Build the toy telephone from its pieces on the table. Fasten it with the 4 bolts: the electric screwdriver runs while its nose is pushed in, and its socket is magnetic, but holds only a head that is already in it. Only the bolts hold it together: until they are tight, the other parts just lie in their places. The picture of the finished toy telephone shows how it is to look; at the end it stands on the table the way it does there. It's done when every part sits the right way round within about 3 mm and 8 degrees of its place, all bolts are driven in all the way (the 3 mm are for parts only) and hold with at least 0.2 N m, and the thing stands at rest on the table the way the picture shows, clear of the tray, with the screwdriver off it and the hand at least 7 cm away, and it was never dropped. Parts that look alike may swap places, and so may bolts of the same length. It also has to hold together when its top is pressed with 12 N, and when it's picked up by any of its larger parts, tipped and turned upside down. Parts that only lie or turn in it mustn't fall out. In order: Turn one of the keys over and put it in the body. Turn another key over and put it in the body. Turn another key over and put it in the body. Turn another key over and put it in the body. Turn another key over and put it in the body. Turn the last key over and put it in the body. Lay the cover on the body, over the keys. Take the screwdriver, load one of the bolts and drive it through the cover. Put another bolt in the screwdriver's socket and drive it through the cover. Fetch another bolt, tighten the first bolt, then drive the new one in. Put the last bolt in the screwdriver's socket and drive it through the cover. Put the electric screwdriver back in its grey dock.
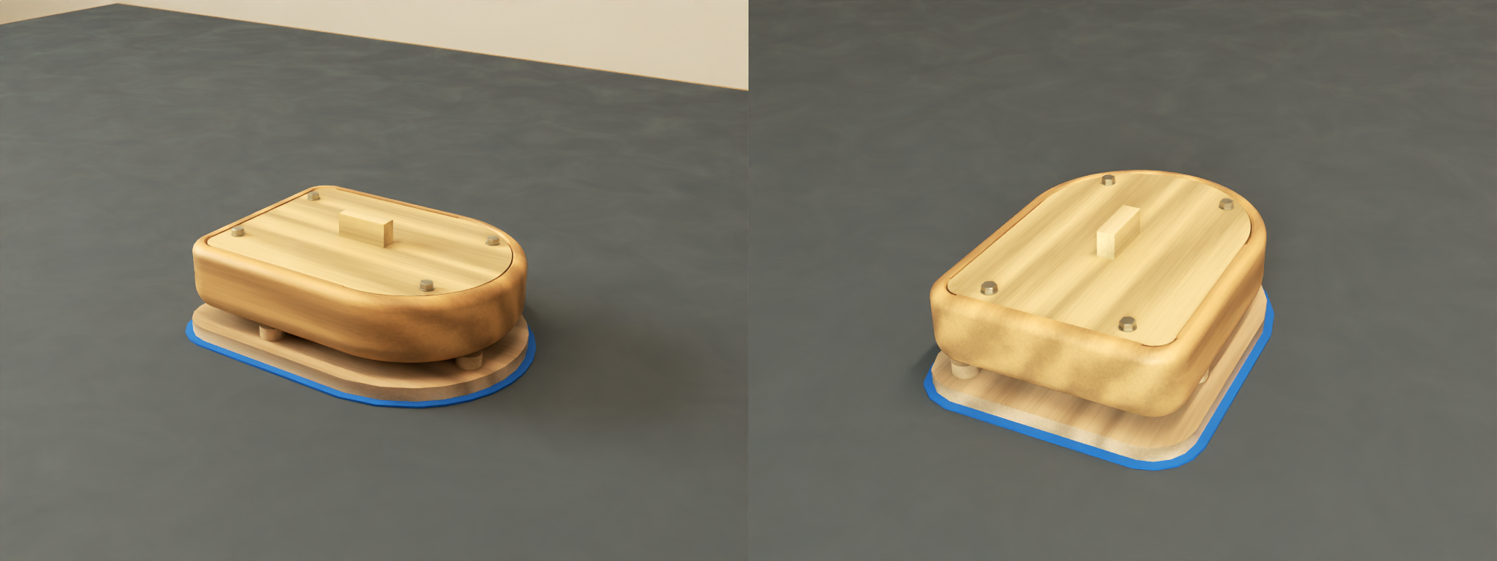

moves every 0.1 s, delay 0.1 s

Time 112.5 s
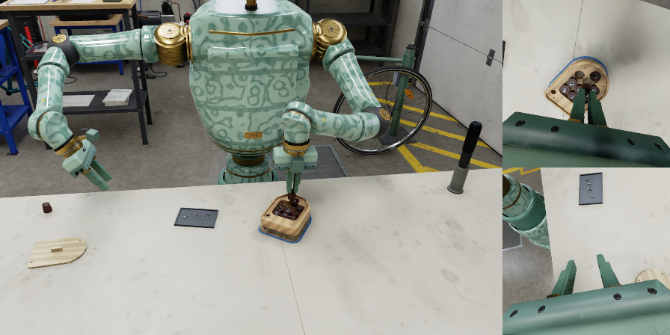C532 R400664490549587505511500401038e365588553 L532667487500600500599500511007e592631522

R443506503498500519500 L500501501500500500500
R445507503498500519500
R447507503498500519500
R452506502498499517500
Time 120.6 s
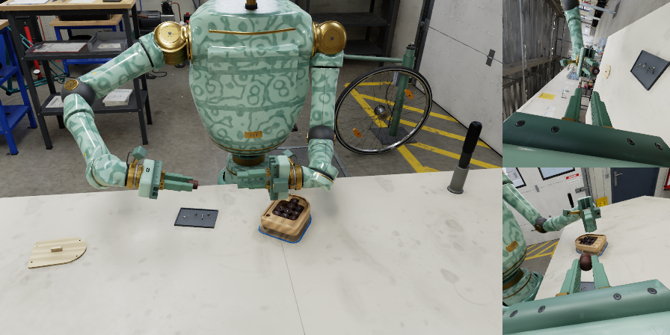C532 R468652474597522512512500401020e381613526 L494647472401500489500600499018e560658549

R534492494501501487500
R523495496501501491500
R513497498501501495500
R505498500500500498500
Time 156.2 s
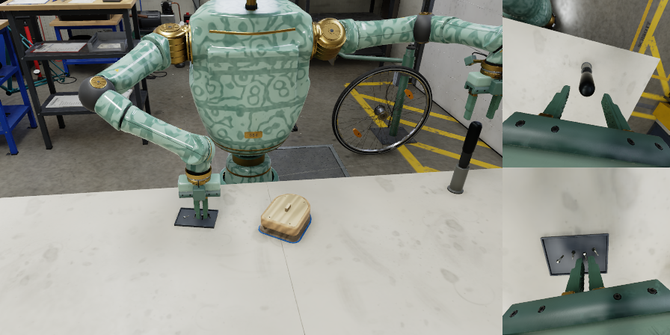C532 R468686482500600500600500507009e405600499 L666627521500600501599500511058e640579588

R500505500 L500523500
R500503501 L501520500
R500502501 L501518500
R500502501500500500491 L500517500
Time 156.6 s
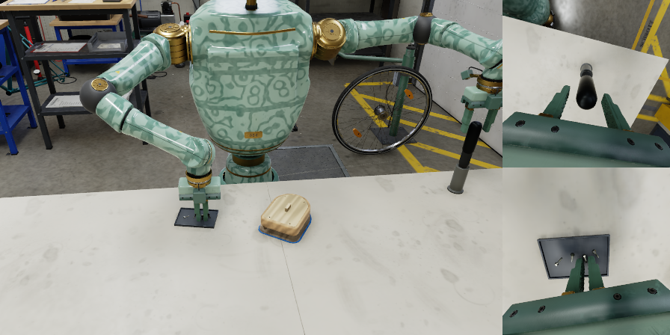C532 R468688482500600500600500507009e406601499 L666637521500600501599500511058e640579588

R500502501 L499515500
L499511500
L500505500
L500501500
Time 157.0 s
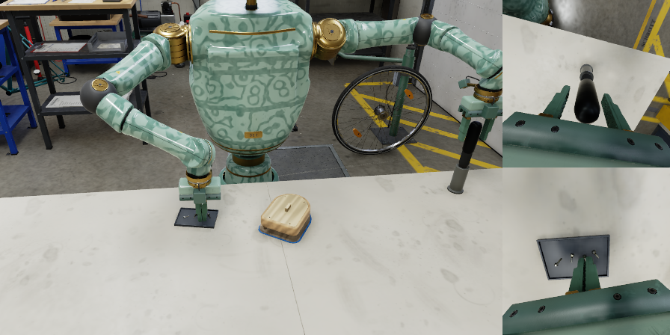C532 R468688482500600500600500506002e406601499 L666644521500600501599500511058e640580588

hold
L500500501500500500460
L500500501500500500460
L499499500500500500460
L499499500500500500490
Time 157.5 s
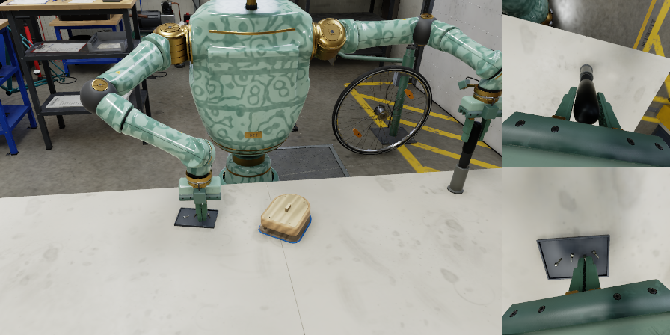C532 R468688482500600500600500507002e406601499 L666644521500600501599500511034e640580588

L499499500500500500490
L499499500500500500490
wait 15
R500501501
R500498501 L500497500
R500494501500500499500 L500494500
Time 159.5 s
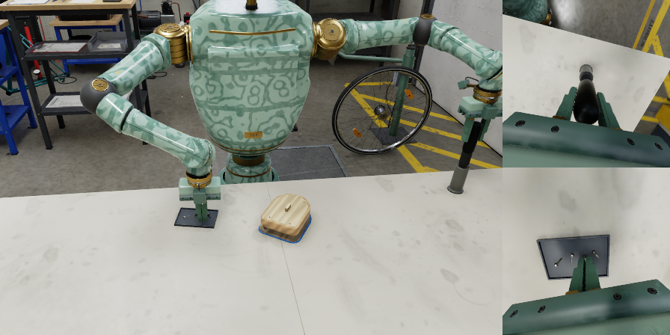C532 R468688482500600500600500507002e406601499 L666644521500600501599500511034e640580588

R501488500500502497500 L500488501
R503485500502505495500e490499505 L500482501499500500500
R506485500504510491500 L500475501
R509487501505514487500 L499471500
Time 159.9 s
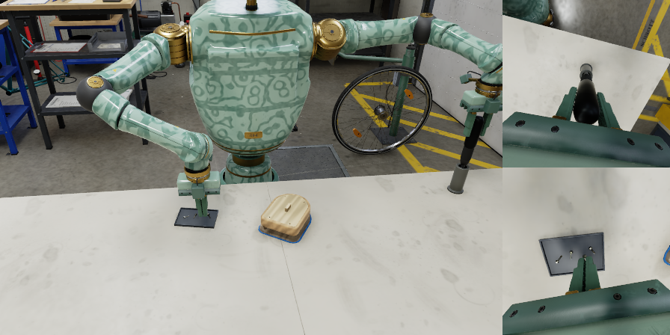C532 R470683482506600502600494501002e403600500 L666638521500600500599500511034e640579588

R513488500507519482500 L499467500
R516491500509522478500 L499464500
R516492499510523477500 L497463499
R516492499512523478500 L493465498
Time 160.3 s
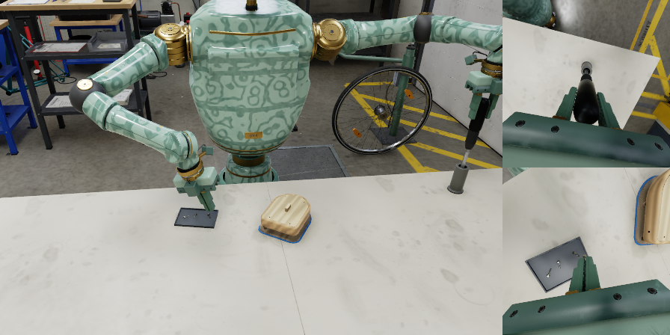C532 R476678482535593507590469469002e395605506 L666624521500600500599500511034e640579588

R516491499514521478500 L483473496
R515491498516520477500 L473482493e501507493
R515490499518519478500 L463490490
R515489499520518478500 L456495487
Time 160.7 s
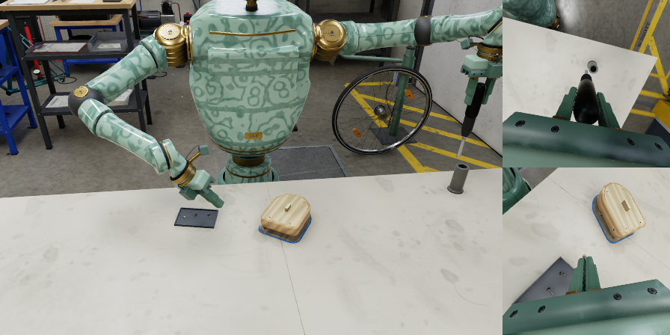C532 R483674481566574511561455435002e390612514 L657613519500600500599500511034e641580585

R514489499521516478500 L453497488e501510488
R514490499522514478500 L451498489
R514490499524511479500 L450498489e500514480
R514490499525509479500e511527508 L449500487
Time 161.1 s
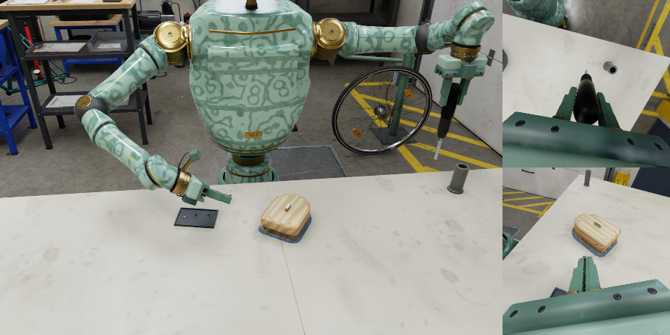C532 R489670481588545513530467411002e390621520 L636612513501600500599499511034e641585580

R515489499523508480500 L450499487e498504475
R516491500520507483500e512524506 L450501487
R516492501515505487500 L449499488e496495472
R516496501511503491500 L448501488e495491471
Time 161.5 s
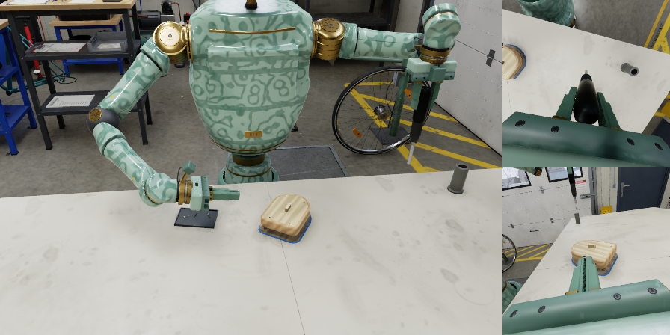C532 R496665480598514513514493401002e396631523 L615613507500600500599499511034e640589569

R513496500506502495500 L450497488e493488469
R509499502 L450498489e491488467
L450498489e488485467
R501499501 L449499490
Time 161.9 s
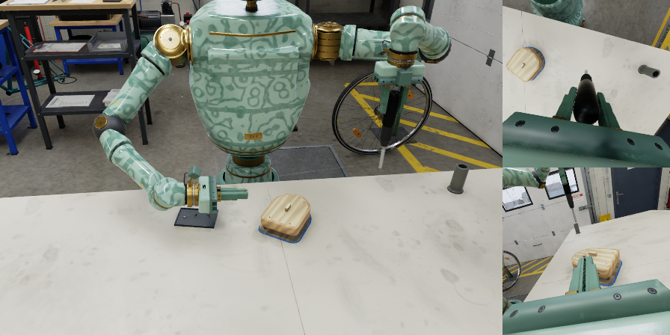C532 R501664480599507511511500401002e399636523 L593613502500600500599500511034e637584555

R500500501 L449499490
L449500488
L449499487
L449499488
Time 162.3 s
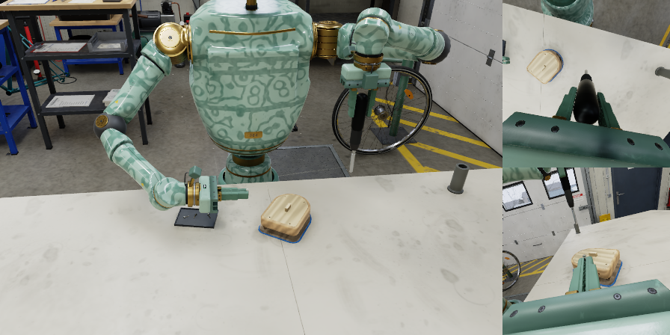C532 R501664480599507511511500401002e400635523 L571613496500600500599499511034e629580538

L450499489
L451498489e465497466
L451498487
L451499486
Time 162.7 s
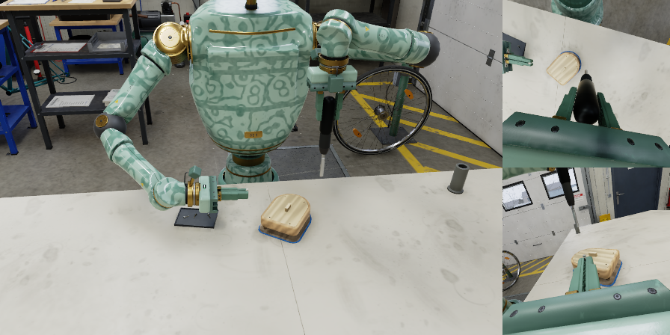C532 R501664480599507511511500401002e400635523 L549613491500600500599500511034e614577522

L451500487
L451499487e457499476
L452498488
L452498489
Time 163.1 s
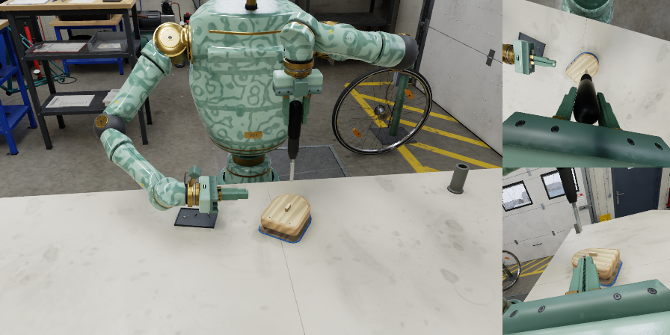C532 R501664480599507511511500401002e400635523 L528613484500600501599499511034e596575510

L455498490
L459499491e460502490
L465500493
L471501495
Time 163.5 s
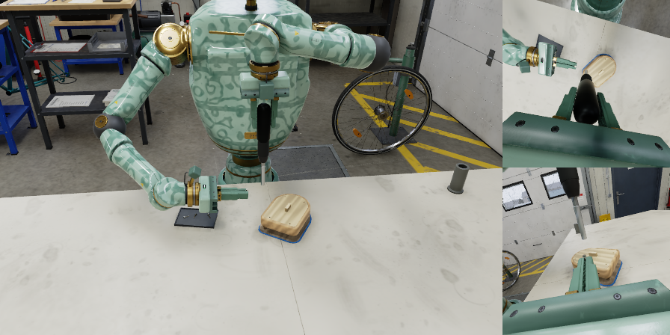C532 R501664480599507511511500401002e399636523 L509613480500600500599499511034e577574504

L480500496
L488500498
L494499500
hold
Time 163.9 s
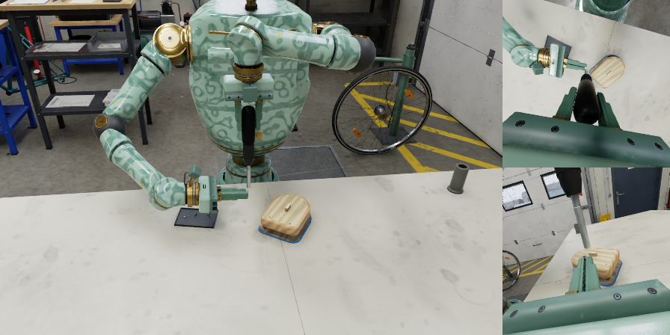C532 R501664480599507511511500401002e399636523 L501614478500600500599500511034e568575503

hold
hold
L500499500
hold
hold
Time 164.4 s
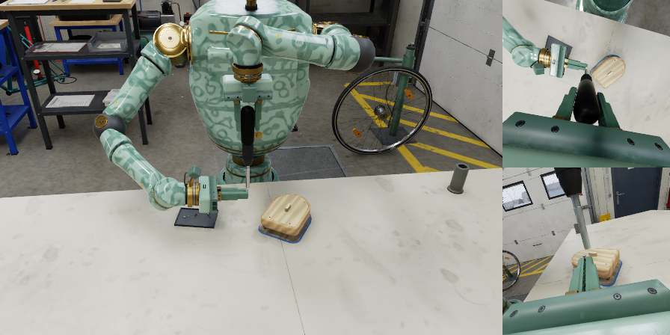C532 R501664480599507511511500401002e399636523 L501614478500600500599500511034e567575503

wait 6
R500499500500500500505
R500498499
R501497498
R501496497
R501495496
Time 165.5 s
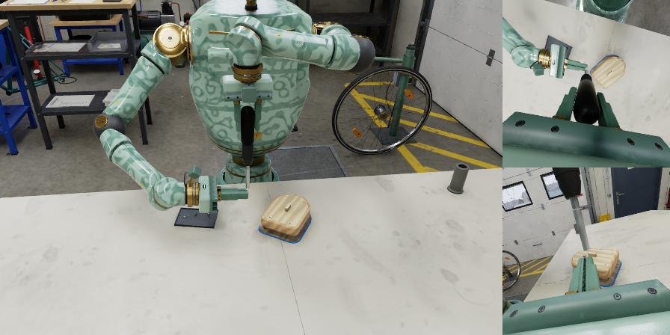C532 R501663479599507511511500401002e399635522 L501614478500600500599500511034e567575502

R501495497
R501495499
R500494500
R500494501
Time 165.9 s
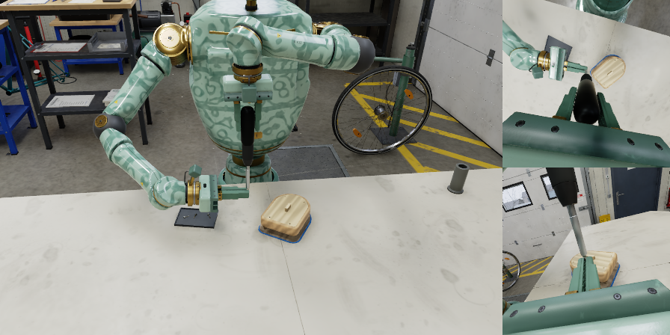C532 R502661478599507511511500401002e400635521 L501614478500600500599500511034e567575502

R501494501
R501494501
R500494501
R500494501 L500501501
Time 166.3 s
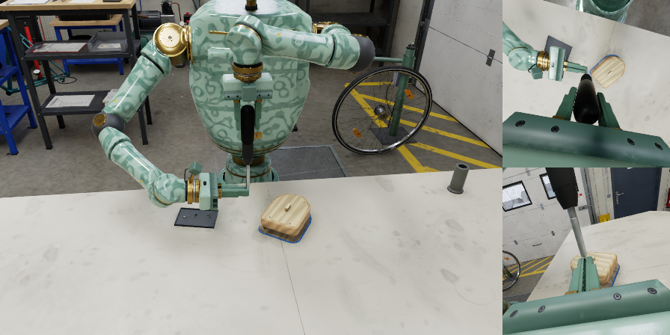C532 R502660478599508511511500401002e399634521 L501613478500600500599500511034e567574503

hold
hold
hold
hold
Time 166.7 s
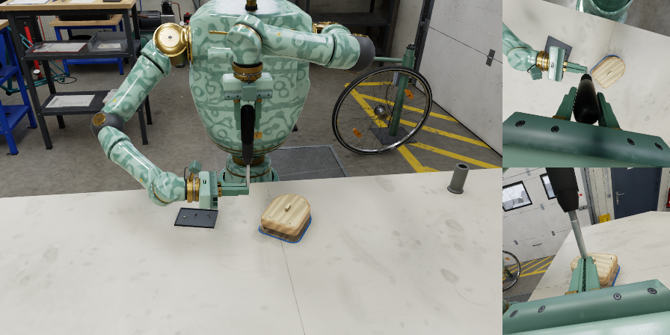C532 R502659478599508511511500401002e399633521 L501613478500600500599500511034e567574503

R500498500
R500500500
R500501500
R500501501
hold
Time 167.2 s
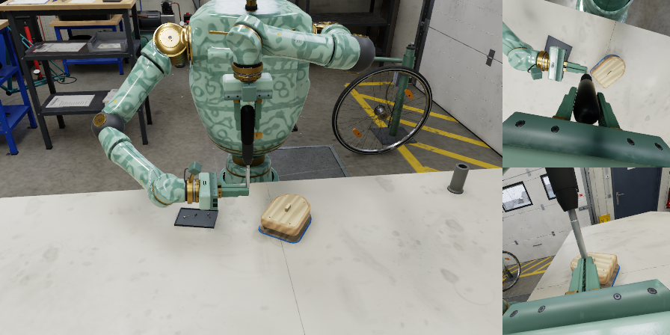C532 R502660478599507511511500401002e399634521 L501613478500600500599500511034e567574503

R499500500
hold
hold
R500499501
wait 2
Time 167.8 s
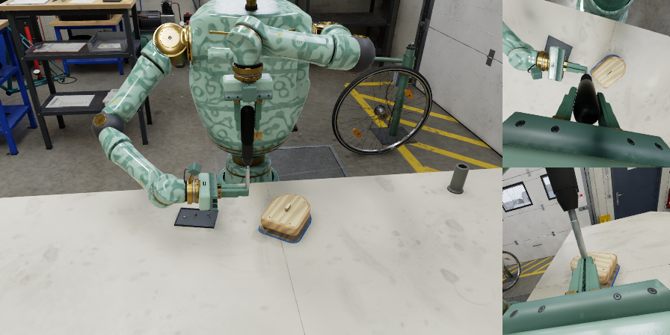C532 R501660478599507511511500401002e399634521 L501614478500600500599500511034e567575503

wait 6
R500499501500500500515
hold
hold
hold
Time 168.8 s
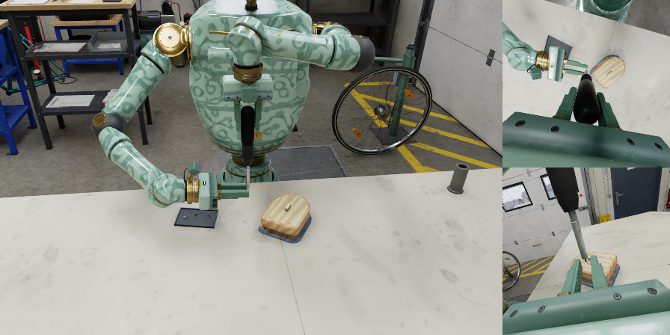C532 R501660478599507511511500401017e399634521 L501614478500600500599500511034e567575503

R500500500
R497500500
R493500501499500501500
R488501501496499504500 L504500499
R484502501493498508500 L509503496
R482505503488496514500 L516507492
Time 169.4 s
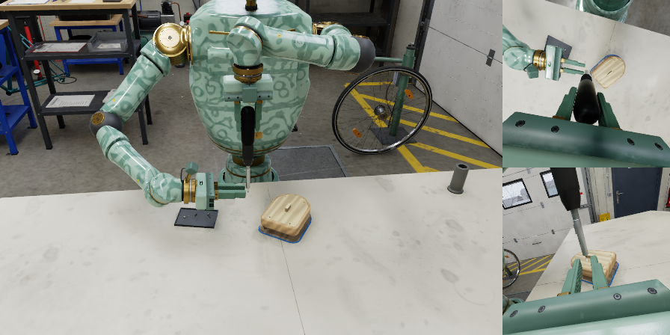C532 R498660478599510511512497401017e397632522 L501614478500600500599500511034e568575502

R480508504483495519500 L522510490
R479509504480493522500 L524513491e519517501
R479509504479491524496 L524517491
R479510504480490525500 L518518492
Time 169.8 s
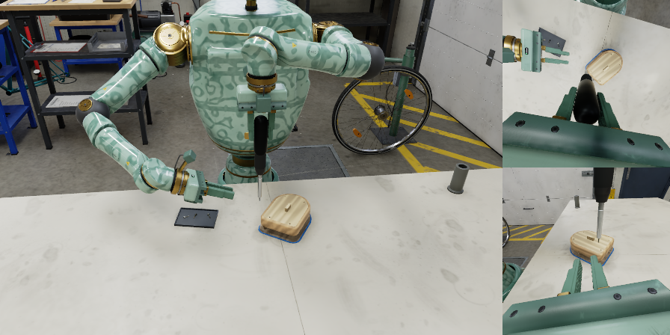C532 R490664479591539513522478405017e389622520 L510619473500600500599500511034e575580503

R479510505481488525496 L512516495
R479509505482486525496 L506511497
R478509505484485526500 L503507499
R478509505485483526500
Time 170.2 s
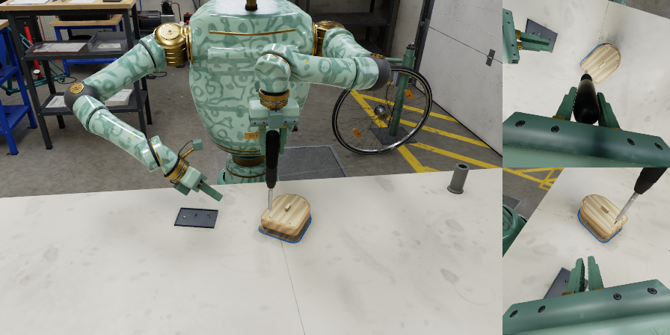C532 R480668481568573510549465421008e386609516 L516627471500600500599500511034e579587503

R478509505487482526500
R477508505489481527500 L500498501
R477507504491481527500
R480510503493483523500e518484481
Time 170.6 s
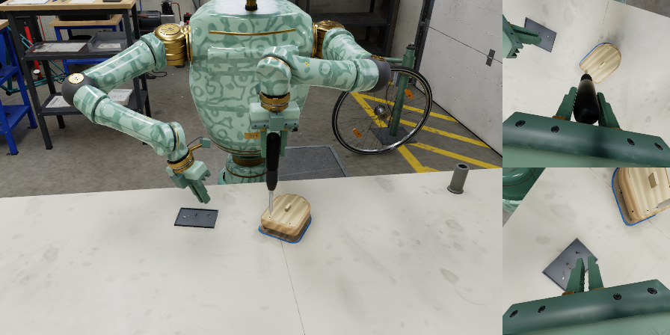C532 R470672483532594505580476445008e390602510 L516628471500600500599500511034e579588503

R485513503495486519500
R490515502497490514500
R494515502498494508500
R497513501
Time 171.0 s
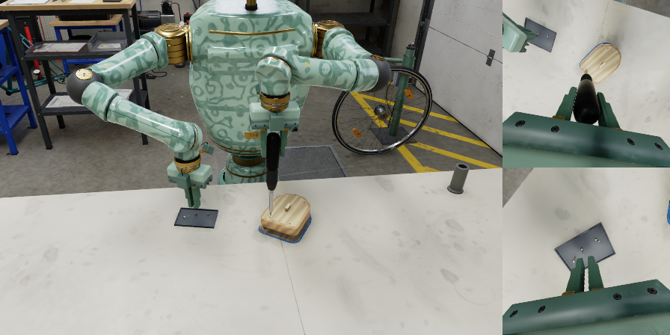C532 R463678483504600500593497465008e397597503 L516628471500600500599500511034e579588503

R499509501500499501500
R500505501
hold
hold
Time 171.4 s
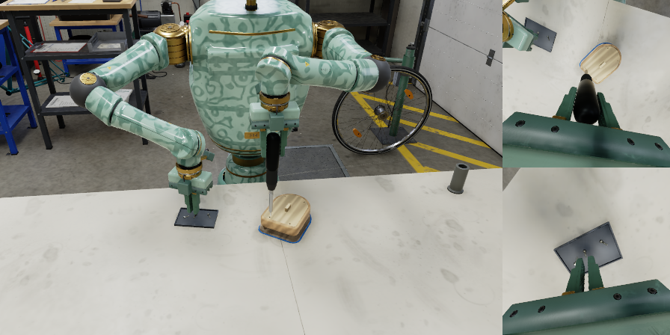C532 R462682483501600500595499467008e398599503 L516628471500600500599500511034e579588503

hold
hold
hold
hold
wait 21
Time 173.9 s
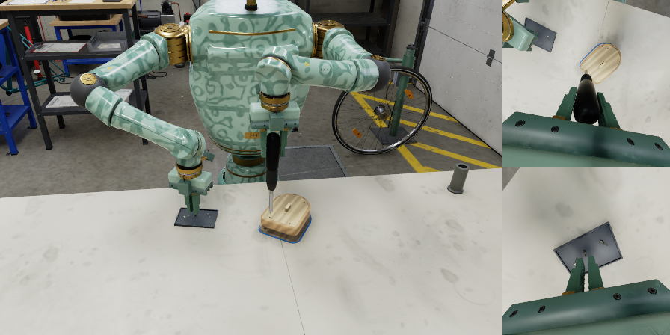C532 R462682483501600500594499467008e398599503 L516628471500600500599500511034e579588503

hold
hold
hold
hold
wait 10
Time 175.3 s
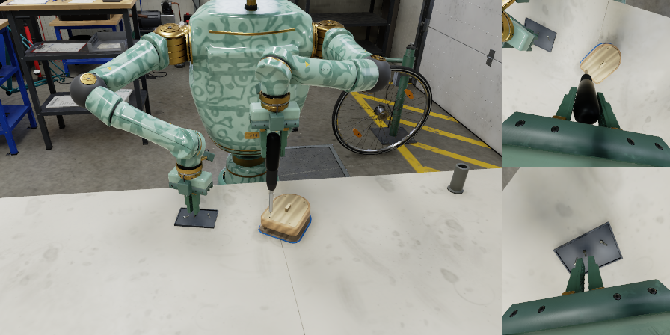C532 R462682483501600500594499467008e398599503 L516628471500600500599500511034e579588503

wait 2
R500500501
R500504501 L500499501
R500507501 L499500502
R500508500500501500500 L498501503
R500507500 L499501503
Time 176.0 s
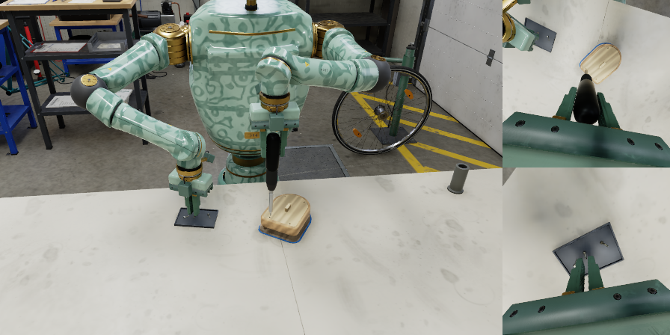C532 R462684483501600500594499467008e399600503 L516628471500600500599500511034e579588503

R501505501 L499502502
R501504501 L500502501
R500503501 L500501501
R500503501 L500501500
